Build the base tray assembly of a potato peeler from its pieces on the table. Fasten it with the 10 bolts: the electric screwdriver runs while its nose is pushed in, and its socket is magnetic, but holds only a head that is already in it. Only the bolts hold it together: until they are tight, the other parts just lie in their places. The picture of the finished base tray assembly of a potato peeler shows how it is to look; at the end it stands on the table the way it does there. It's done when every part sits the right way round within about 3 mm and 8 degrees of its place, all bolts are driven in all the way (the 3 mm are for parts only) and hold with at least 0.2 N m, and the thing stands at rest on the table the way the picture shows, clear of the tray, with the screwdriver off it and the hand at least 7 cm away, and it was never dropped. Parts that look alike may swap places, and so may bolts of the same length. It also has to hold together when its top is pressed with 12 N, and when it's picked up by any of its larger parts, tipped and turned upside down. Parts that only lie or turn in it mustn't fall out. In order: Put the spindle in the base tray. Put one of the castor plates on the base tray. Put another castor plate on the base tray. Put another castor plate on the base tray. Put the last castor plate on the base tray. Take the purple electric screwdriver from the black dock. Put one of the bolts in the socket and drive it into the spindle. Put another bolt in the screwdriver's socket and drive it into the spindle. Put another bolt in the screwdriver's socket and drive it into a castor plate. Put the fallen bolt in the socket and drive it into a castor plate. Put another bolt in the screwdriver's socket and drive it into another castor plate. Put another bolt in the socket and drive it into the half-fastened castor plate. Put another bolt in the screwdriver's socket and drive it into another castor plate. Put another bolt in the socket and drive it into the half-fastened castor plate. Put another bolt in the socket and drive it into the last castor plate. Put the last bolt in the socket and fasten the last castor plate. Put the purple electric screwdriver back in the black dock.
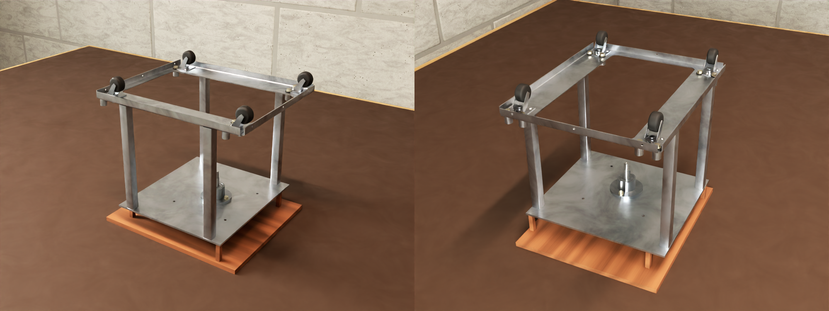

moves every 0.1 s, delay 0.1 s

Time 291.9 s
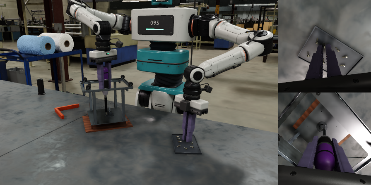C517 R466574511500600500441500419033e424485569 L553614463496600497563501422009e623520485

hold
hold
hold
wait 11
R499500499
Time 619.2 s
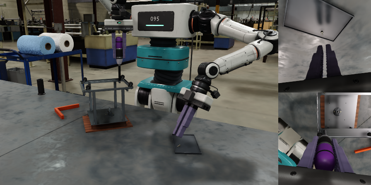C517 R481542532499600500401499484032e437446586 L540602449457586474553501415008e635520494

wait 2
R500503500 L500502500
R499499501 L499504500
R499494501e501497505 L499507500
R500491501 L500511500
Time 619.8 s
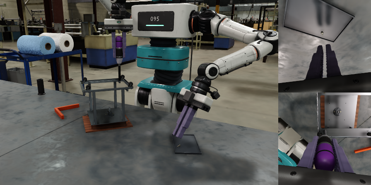C517 R481541533500600500401500484032e437446586 L540603449457586474553501415008e635521494

R500485500 L501512501
R500480500 L501510500
R501477500500498500500 L500507500
R502475498500496500500 L500505500
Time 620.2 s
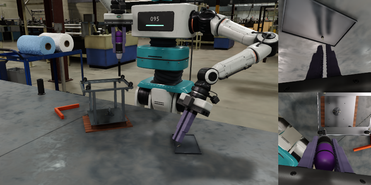C517 R481534533500600500401500484032e437444589 L540608449457586474553501415008e634522494

R507480496500491500500 L500503500
R511490492500483500500e506500490 L500502500
R516497488501474500500
R522499484500466500500
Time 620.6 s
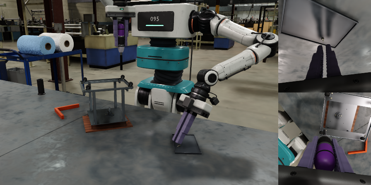C517 R485528530500600500407500464032e439444588 L540609449457586474553501415008e634523494

R525500483500461500500
R527501483500458500500e510510471
R527501483500457499500
R527501483500457499500
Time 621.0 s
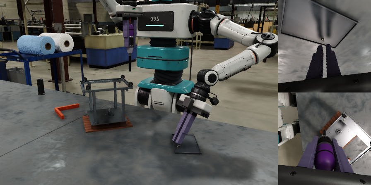C517 R498528522499600500452500413032e444449572 L540609449457587474553501415008e634523494

R527501482500457500500e515513473
R528501481500457500500
R527501482500459499500
R525500484500461499500
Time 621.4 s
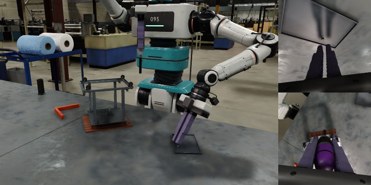C517 R510529514500600501515501401032e451456560 L540609449457586474553501415008e634523494

R521500487500467499500e516509483
R516500489499475500500
R511500493499483500500
R506499496500490500500
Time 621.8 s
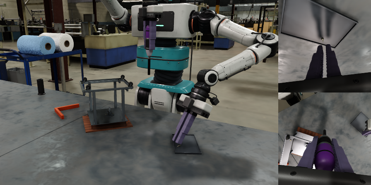C517 R518529509500600500553501415032e457460554 L540609449457586474553501415008e634523494

R503499498500494499500
R502499499
R502499500500499500500
R501499500
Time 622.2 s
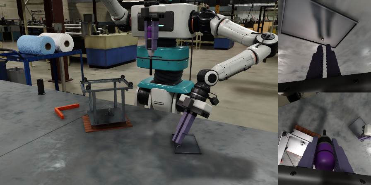C517 R519529508500600501558500418032e458460553 L540609449457586474553501415008e634523494

hold
hold
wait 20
L500501500
L500503500500501500500
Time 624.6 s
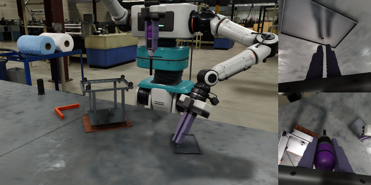C517 R519529508500600501558500418032e458460553 L540609449457586474553501415008e634523494

L500506501500502499500
L500507502
L500507501
L500506500
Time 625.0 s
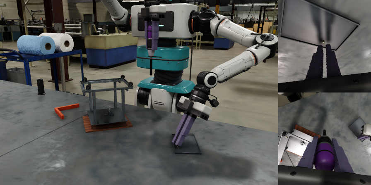C517 R519529508500600501558500418032e458460553 L540611449457587475551501414008e633524493

L500505500
L500503500
hold
L500502500500500500492
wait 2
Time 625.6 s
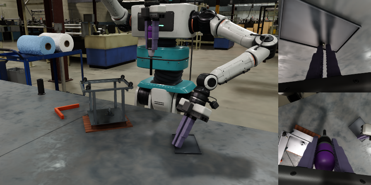C517 R519529508500600500558500418032e458460553 L540613449457587475551501414008e633525493

hold
hold
hold
hold
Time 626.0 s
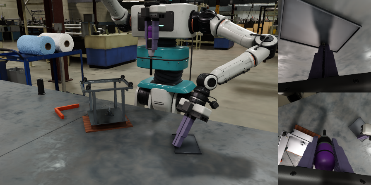C517 R519529508500600501558500418032e458460553 L540613449457587475551501414002e633525493

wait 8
L501501499
L501496500
L501489500
L499480502501499501500
L498476506504497502500
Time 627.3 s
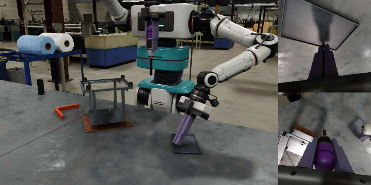C517 R519529508500600501558500418032e458460553 L540610449457587475551501414002e633524494

L497479512510492503500
L493482518516487504500
L490482527522481506500
L487478533527477507500
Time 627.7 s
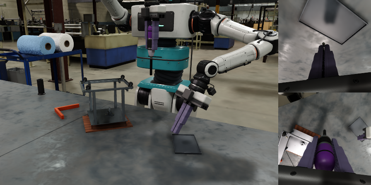C517 R519529508500600501558500418032e458460553 L537599458455588486567523429002e635520494

L487476536530476506500
L488475538532475505500
L488476539533474503500e499494498
L487476539534474500500
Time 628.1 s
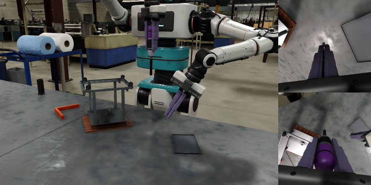C517 R519529508500600501558500418032e458460553 L532590472449586506582550471002e636519494

L487475539534475497500
L487475539534477495500
L487474539534477494500
L487474538534478492500
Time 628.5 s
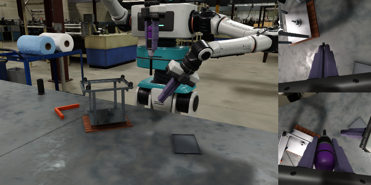C517 R519529508500600501558500418032e458460553 L526577491446578533583542537002e633518492

L489476534531481491500
L491479529526484491500
L493484522520488492500
L496489516514492494500
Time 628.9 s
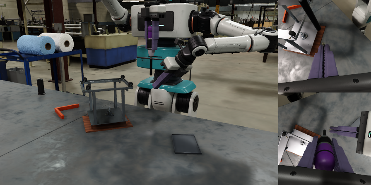C517 R519529508500600501558500418032e458460553 L522569503446569548574513566002e631518490

L498493510509495497500
L498496506505497499500
L499497503503499499500
L499498502
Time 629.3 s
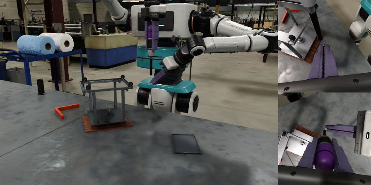C517 R519529508500600501558500418032e458460553 L521566507446566552570501572002e631519490

L500499501501499500500
hold
L500500500500500500500
hold
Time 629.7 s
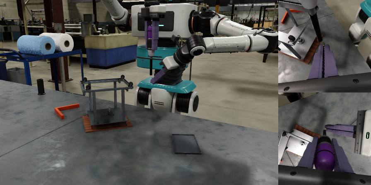C517 R519529508500600501558500418032e458460553 L521565508445565553569499572002e631519490

hold
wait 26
R501500500
R502502500
R504505501
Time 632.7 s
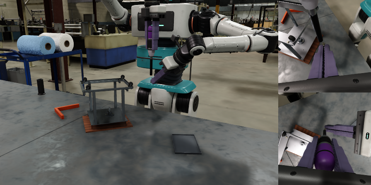C517 R519529508500600501558500418032e458460553 L521565508446565553569499572002e630519490

R503505501
R501503501
R500502501
R500502500500504500500
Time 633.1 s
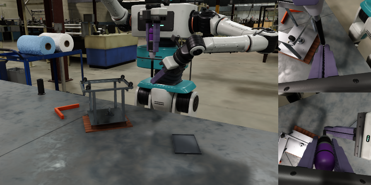C517 R520531509500600501558500418032e459461552 L521565508446565553569499572002e630519490

R500501500499523500500
R500500501499542500500 L500499500
R500500501500551500500e508484509
R500500501500553500500 Le501496499
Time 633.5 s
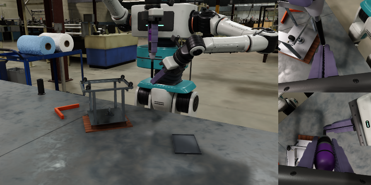C517 R520532509500600500507500400032e460457554 L521565508446565553569499572002e630519490

R500500500500553501500
R501499500500553501500
R500499500500553500500
R501499500499553500500e514483511
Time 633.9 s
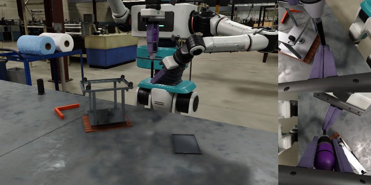C517 R520532509500600500439500420032e464452557 L521565508446565553569500572001e630518490

R501499501499552500500
R501499500500549500500
R500499500500530500500
R500499500500510500500
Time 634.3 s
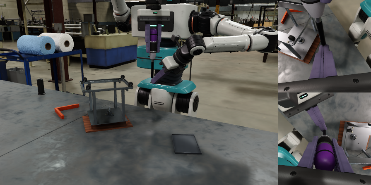C517 R520532509499600500401499484032e470445562 L521565508446565553569499572001e630518490

hold
hold
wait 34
L500500500500500500515
L500500500500500500507
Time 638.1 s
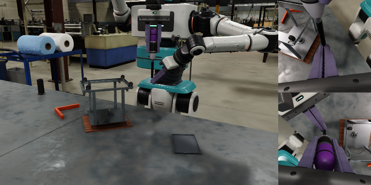C517 R520532509499600500401499486032e470445562 L521565508446565553569499572002e630518490

hold
hold
hold
hold
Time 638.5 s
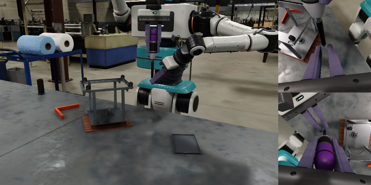C517 R520532509500600500401499486032e470445562 L521565507446565553569499572008e630518490

R500498500
R500494500 L502499498
R499488501 L505498495
R495488504 L509496492499500500500
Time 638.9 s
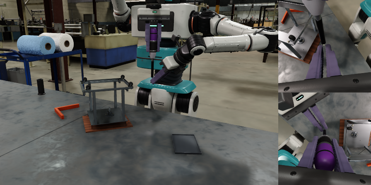C517 R520531509500600500401499486032e470445562 L522565507446565553569499572008e631518490

R490491507e493493510 L511494490497501499510
R481494513 L508492492494503497500
R472496519 L505490495490505495523
R465499524 L503486498486508493500
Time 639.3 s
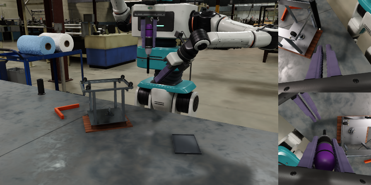C517 R514527513500600499401499486032e466442567 L526562503449570550572502570020e632515490

R462500526501499500500 L503482498482510491514
R461500527e469497529 L504477497478512489500
R461500527 L505473495476514487500
R462499527 L505473495477515485500
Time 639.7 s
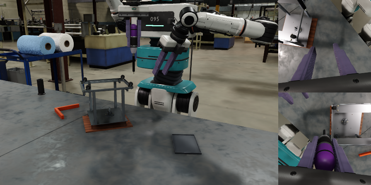C517 R494528526500600499401500485032e448440582 L528551501471591529585510552044e620507482

R464498526 L504475495480514486500
R471501522 L503479496484512488500
R479506516e486504519 L503483497487510490500
R488512509 L503488498491507492500e479480497
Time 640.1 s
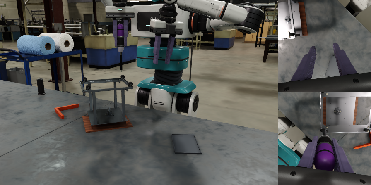C517 R481529536500600500401500485032e438442594 L529542500493600507594504533044e603497477

R495515504 L502492499494504495500
R499514502 L501495499497503497500e494487501
R500509501500499500500 L500497500498502498500
R500505500 L500498500499501499500e499490501
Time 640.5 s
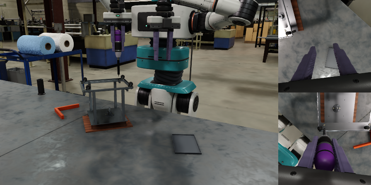C517 R480535537500600500401500485032e437444594 L529539499499600501596501529044e600492477

R500502500500500500500
L501500500500501500500
R500500500
hold
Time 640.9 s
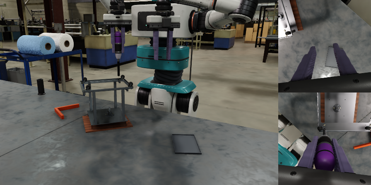C517 R480536537500600500401500484032e436444593 L530539499500600500596500527044e599489477

hold
hold
hold
hold
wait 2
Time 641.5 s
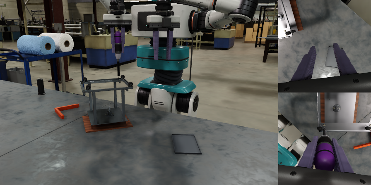C517 R480536537500600500401500484032e436444593 L530539499500600500596500527044e599489477

hold
hold
hold
hold
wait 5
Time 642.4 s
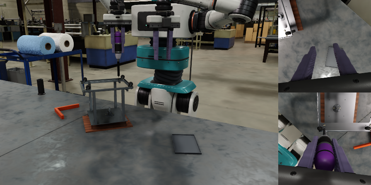C517 R480536537500600500401500484032e436444593 L530539499500600500596500527044e599489477

hold
hold
hold
hold
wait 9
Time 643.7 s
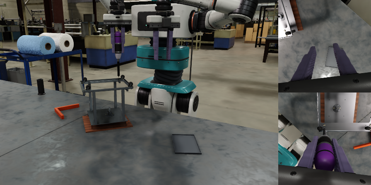C517 R480536537500600500401500484032e436444593 L530539499500600500596500527044e599489477

hold
hold
hold
hold
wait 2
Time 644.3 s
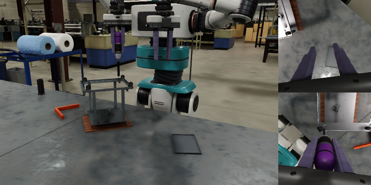C517 R480536537500600500401500484032e436444593 L530539499500600500596500527044e599489477

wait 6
R500500500
R500501499
R500502500
R501502500
R501502500
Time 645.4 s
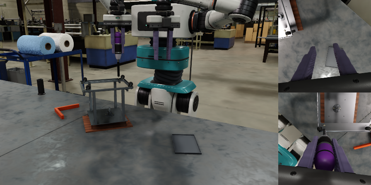C517 R480537537500600500401500484032e436444592 L530539499500600500596500527044e599489477

R500502500
hold
hold
hold
